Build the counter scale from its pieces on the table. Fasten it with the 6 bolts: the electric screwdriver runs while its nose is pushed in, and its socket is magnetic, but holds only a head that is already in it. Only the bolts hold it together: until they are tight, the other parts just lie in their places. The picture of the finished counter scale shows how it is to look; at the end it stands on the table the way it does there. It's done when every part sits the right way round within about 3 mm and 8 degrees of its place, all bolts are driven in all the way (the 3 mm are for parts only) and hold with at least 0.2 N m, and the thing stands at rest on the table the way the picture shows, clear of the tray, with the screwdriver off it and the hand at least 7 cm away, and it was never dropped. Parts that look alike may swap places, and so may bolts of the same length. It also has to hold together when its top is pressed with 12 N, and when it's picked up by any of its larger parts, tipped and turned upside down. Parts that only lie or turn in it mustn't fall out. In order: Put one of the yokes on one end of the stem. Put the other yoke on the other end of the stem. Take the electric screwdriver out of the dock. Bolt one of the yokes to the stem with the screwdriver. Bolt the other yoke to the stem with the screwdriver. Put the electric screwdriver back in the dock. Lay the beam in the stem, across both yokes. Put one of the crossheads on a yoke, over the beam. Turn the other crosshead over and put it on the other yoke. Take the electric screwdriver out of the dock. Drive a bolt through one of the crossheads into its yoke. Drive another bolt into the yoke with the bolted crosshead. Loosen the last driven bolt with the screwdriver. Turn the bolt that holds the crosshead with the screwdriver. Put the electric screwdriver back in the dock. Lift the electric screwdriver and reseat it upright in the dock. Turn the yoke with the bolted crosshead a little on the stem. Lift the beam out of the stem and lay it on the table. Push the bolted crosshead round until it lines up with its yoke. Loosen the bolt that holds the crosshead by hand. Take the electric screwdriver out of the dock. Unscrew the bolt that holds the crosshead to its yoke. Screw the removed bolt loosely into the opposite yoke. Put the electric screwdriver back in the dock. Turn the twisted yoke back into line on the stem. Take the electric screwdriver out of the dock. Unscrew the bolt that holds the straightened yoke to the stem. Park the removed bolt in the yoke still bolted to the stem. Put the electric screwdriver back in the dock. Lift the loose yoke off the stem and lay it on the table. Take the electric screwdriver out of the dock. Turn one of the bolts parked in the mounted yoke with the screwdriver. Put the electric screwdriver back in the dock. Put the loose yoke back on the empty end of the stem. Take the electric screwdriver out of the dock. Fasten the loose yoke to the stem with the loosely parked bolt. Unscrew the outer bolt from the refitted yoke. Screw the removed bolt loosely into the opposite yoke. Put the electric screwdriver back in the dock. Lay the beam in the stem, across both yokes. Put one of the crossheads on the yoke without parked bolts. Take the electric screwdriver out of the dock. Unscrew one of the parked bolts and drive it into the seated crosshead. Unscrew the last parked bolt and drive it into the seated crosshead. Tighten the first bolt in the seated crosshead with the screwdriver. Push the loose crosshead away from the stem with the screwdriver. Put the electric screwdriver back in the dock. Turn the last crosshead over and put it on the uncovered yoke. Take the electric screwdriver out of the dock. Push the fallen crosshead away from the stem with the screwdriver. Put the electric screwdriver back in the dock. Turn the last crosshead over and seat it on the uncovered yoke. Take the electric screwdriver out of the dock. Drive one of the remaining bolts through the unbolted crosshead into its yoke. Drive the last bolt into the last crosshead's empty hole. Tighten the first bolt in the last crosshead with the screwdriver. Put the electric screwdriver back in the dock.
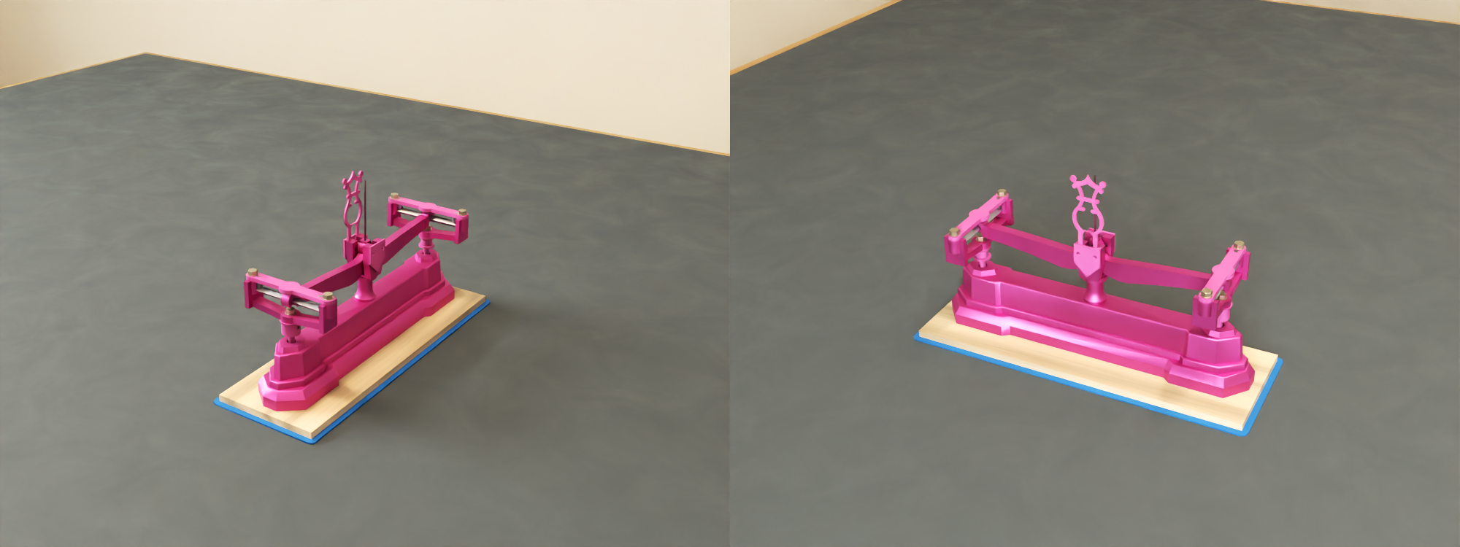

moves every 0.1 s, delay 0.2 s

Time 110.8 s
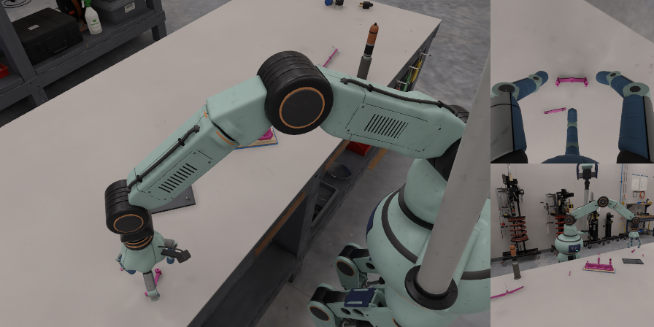C546 R445699348499600500432499426083t500450647i543525647m457525647e517591369

R485513504
R488512503500500500500
R493511502
R498509501
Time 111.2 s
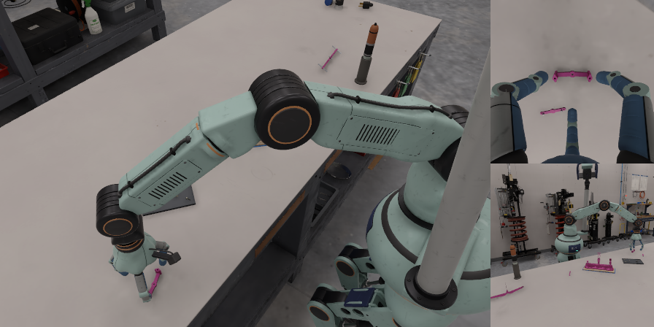C546 R439705349500600500433500426083t500450647i543525647m457525647e513600369

R500507500
R500504500
R500502500
hold
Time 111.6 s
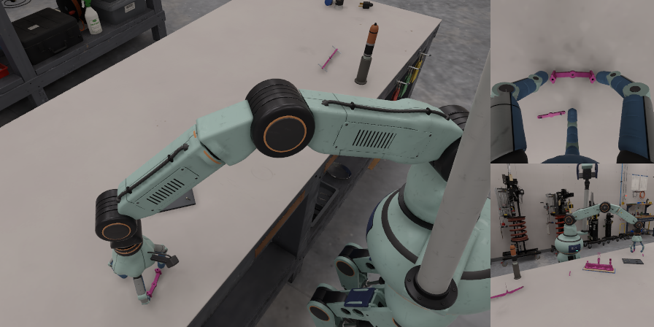C546 R439708349500600500433500426083t500450647i543525647m457525647e513603368

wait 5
Rt500501500i499499500m501499500
Rt500503500i496498500m504498500
Rt500505499i494496499m506496499
Rt500505499i494496499m506496499
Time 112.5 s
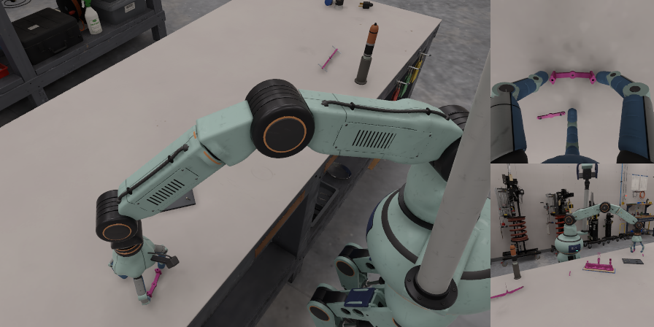C546 R439708350499600500433499426081t500451647i542524647m458524647e513602368

Rt500500501i500499500m500499500
Rt500503500i497497500m502499500
Rt500505500i495496500m503498500
Rt500506499i494496499m505498499
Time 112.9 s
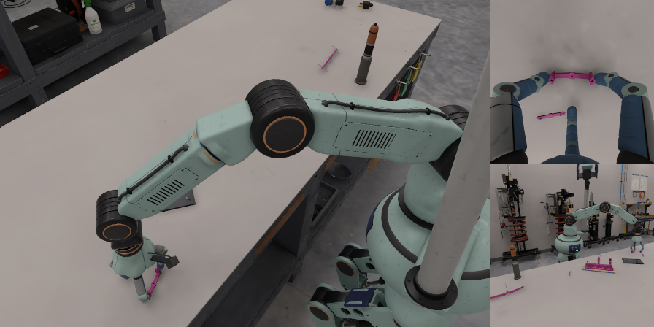C546 R439708350499600500433499426075t500453647i539523646m462521646e513602368

Rt500506499i494495499m505498499
hold
Ri495494499
hold
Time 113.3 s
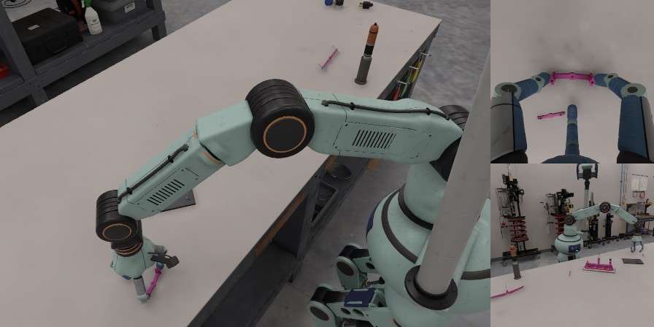C546 R439708350499600500433499426069t500455646i538524646m468519645e513602368

Ri495493499
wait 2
R500499500
R499498500
R499497500i496493499
R500495500
R500492500
R500491500
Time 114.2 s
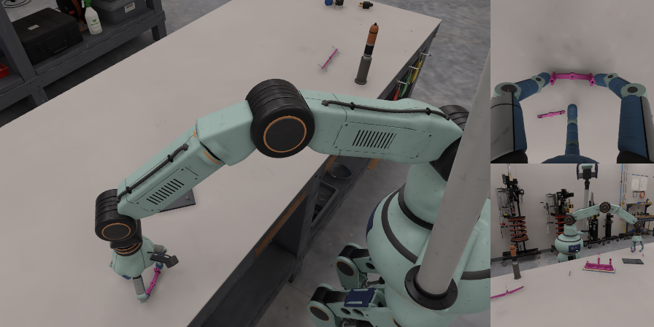C546 R439707350499600500433499426069t500454646i538524646m468519645e513602368

R500490500
R500488500
R501490500
hold
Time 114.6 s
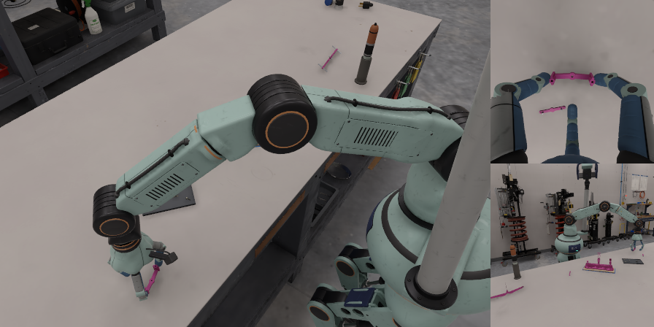C546 R439703350499600500433499426069t500454646i538523646m468519645e514599369

hold
R500500500
hold
Ri496493499
hold
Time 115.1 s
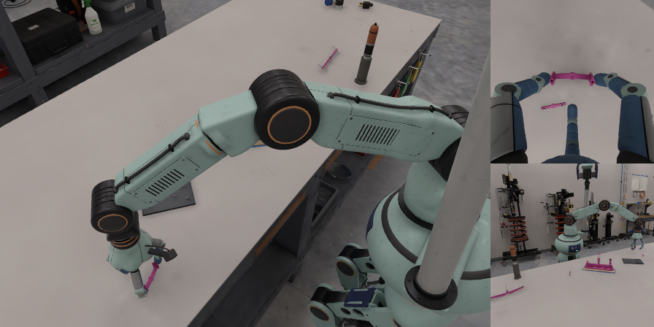C546 R439701350499600500433499426069t500454646i538523646m468519645e514598369

hold
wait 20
R501495502500502500500
R502490506499506500500
R506483512498512501500
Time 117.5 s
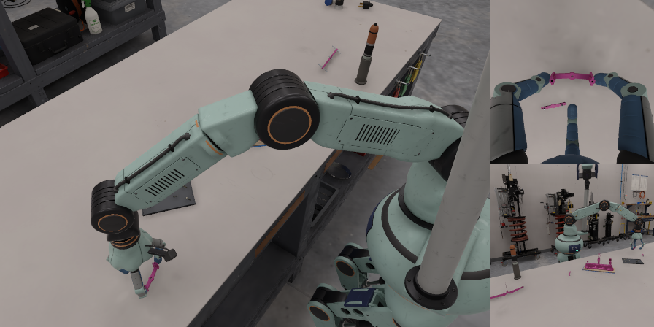C546 R439701350499600500432499426069t500454646i538523646m468519645e514597369

R510477518498517501500
R515473525498520500500
R518472532498522499500
R520473538499522499500
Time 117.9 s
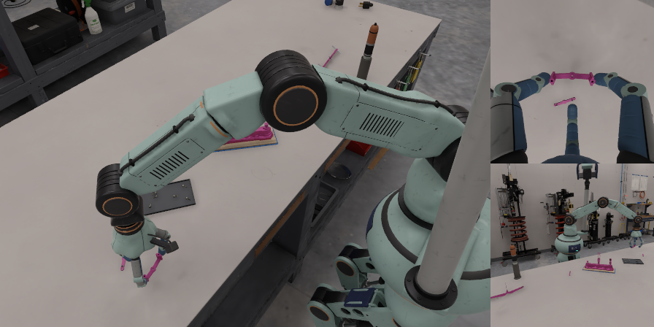C546 R442693356498600498419497442069t500454646i539523646m468519645e519586375

R521477540499521499500
R523480541499521498500
R525482541500520498500
R525484542500519498500
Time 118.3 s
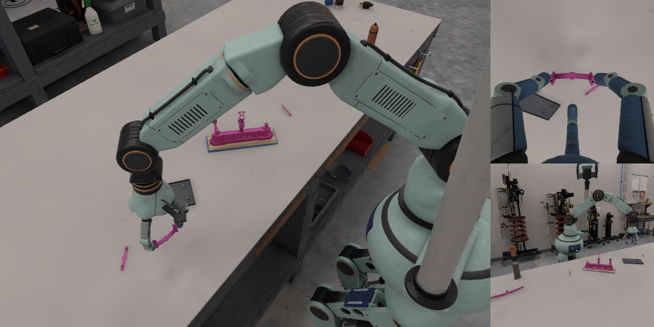C546 R451682373497600496404496472069t500454646i539523646m468519645e527572385

R525487543500519498500
R526488544500520498500
R526489544500520499500
R526490543501520499500
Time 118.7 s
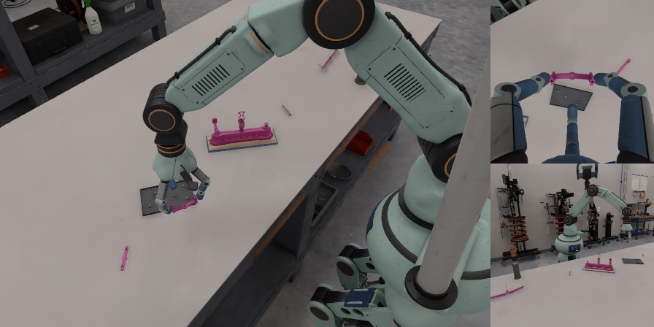C546 R462675392498600496400498502069t500454646i539523646m468519645e537563394

R526491542501520499500
R527492543501520499500
R528494544500520499500
R529495545500521499500
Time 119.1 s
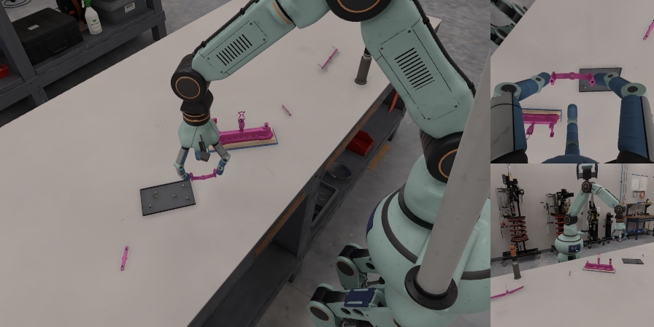C546 R474671411498600497405499533069t500454646i539523646m468519645e546556401

R528496544501522499500
R528498543502522499500
R528499542501522499500
R527501542501522500500
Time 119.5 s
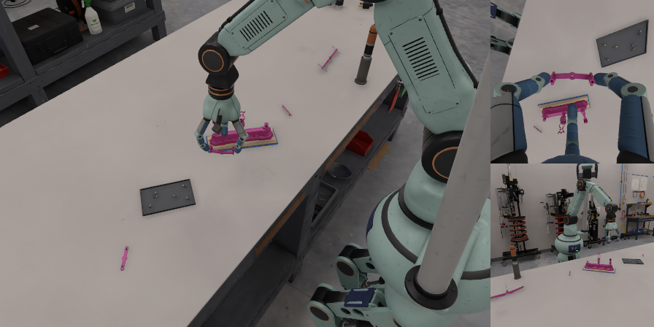C546 R486669431498600498421499562069t500454646i539523646m468519645e553553407

R528503543501523500500
R528505542501523499500
R528508542502524499500
R528511541502525500500
